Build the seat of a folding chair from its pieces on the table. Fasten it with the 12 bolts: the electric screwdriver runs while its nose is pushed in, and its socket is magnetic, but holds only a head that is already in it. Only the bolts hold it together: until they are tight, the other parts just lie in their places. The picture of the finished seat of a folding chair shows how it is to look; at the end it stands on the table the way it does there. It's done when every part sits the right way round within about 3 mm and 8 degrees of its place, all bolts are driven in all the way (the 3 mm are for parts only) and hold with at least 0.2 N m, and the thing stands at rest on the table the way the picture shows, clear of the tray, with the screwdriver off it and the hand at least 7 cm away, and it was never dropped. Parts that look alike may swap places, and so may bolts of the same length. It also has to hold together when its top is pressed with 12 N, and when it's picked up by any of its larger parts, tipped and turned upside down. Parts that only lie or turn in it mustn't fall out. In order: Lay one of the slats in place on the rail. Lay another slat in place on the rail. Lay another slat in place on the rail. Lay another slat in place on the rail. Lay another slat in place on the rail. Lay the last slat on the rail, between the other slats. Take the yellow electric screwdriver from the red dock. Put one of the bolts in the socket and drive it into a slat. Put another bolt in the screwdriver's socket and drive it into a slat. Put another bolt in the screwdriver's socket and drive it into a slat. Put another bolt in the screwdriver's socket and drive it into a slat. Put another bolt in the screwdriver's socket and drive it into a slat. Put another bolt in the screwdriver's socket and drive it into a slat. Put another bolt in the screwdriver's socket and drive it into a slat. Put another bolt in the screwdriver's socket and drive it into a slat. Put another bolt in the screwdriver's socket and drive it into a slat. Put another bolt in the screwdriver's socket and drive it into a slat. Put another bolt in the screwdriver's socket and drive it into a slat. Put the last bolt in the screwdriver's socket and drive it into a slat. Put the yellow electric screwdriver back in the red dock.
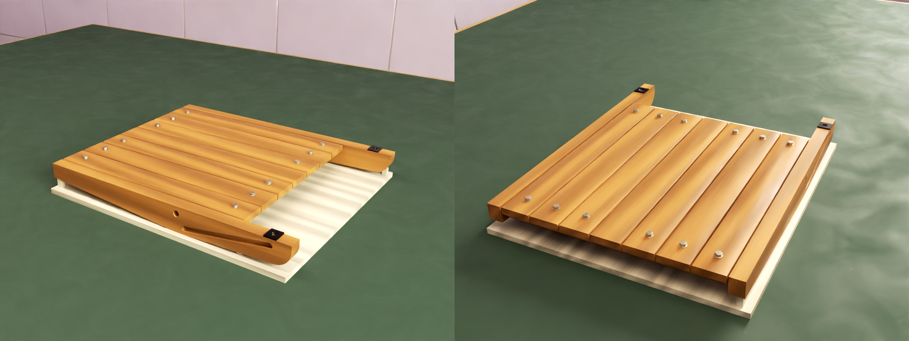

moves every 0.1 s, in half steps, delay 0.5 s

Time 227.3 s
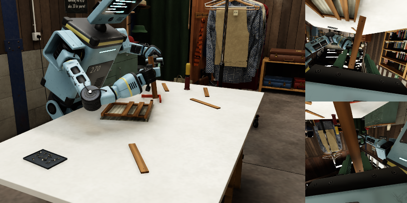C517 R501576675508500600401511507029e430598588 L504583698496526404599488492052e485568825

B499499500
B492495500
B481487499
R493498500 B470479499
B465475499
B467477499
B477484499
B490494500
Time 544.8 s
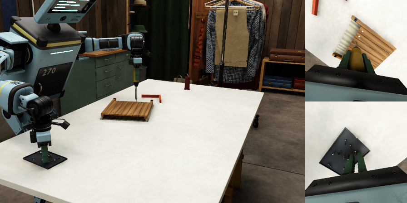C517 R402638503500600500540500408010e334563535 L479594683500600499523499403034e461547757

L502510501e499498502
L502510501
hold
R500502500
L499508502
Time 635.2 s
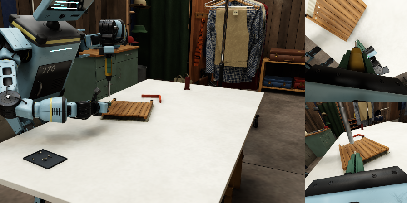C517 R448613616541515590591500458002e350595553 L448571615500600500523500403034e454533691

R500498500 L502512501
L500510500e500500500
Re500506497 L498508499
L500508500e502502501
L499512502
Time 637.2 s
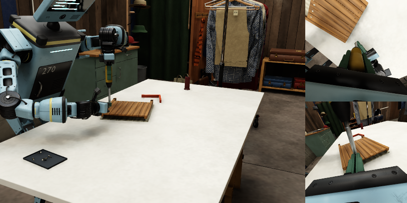C517 R448613616542516589591500458002e350596553 L448579616500600500523500403034e455537692

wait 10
R500498500500500500515
R500498500500500500513
hold
R500500500
hold
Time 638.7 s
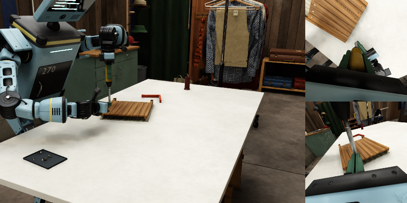C517 R448613616542516590591500458002e350596553 L448578616500600500523500403034e455536692

hold
hold
hold
hold
hold
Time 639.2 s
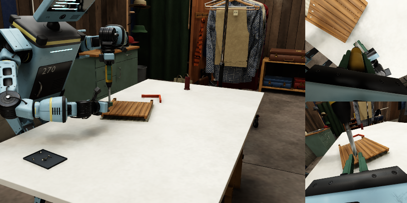C517 R448612616542516590591500458015e350596553 L448579616500600499523499403034e455537692

L500494500
L498480499
R497500498 L502468501
R490496480 L524474508
R481496458497500498500 L552494514
R472504437479496492500 L572514521
R466514422462492484503 L581528525e515512526
R463516420454488481500e470452463 L582534527
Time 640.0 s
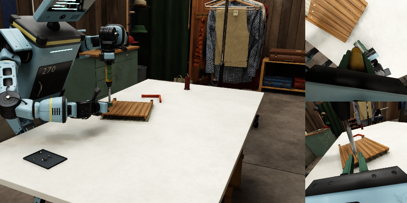C517 R448613616541516590591500458015e350596553 L448575616500600499523499403034e455535692

R460518423450486483494 L581532525
R463512420449484482500 L579528524
R458516416450480483500 L578532526
R460514413452478484504 L569522521
R461518411452476487490 L554516518
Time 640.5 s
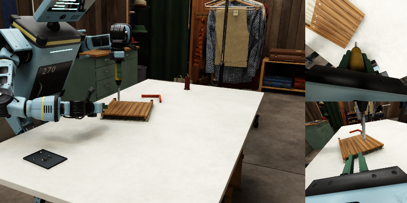C517 R441614601540529587592485463018e342589545 L464579621500600500523500403034e458537698

R461518411453474490500 L535510513
R461516409453472490504 L521506508
R464516408454468491500e488468489
R465518409455466494500
R466514412456466495500 L500498500
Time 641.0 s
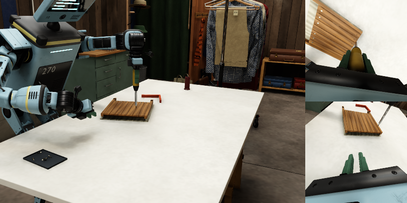C517 R431618579534561572591459493006e335578539 L485586627500600500523500403034e459541700

R465512414457466498500
R463512413457464501500
R461512411460462503503
R458512409461460506503
R458508409461460509496
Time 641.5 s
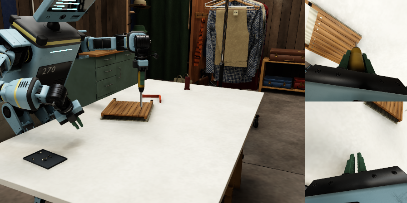C517 R420623551521586546581458542009e332571537 L489588629500600500523499403034e459542700

R462506417466464509500e495482496
R468504429471470508500
R477504450480478507500
R483504472488486506500
R491502488
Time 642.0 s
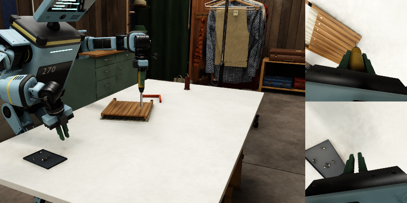C517 R409626527507599516559483579012e330567536 L489588629500600500523499403034e459542700

R498500496
hold
hold
hold
hold
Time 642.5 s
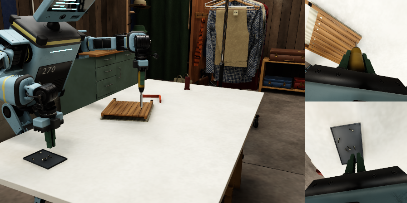C517 R403627515500600500544500590006e329565535 L489588629500600500523500403034e459542700

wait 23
R500508500 L500502500
R499522502 L503512500
R500536503500502500503 L504520501
R502544504498504499500 L502522501
R499540504 L500520503
R500530503 L499516502
R500518503 L500510500
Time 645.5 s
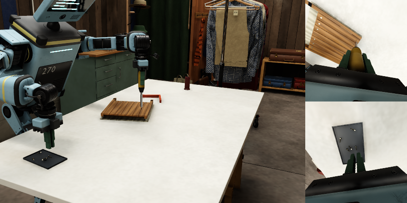C517 R403628515500600500544500590006e329566535 L489589629500600499523499403034e459543700

R499512502 L501508498
L501508498
L501508498
L501510498
L501510498
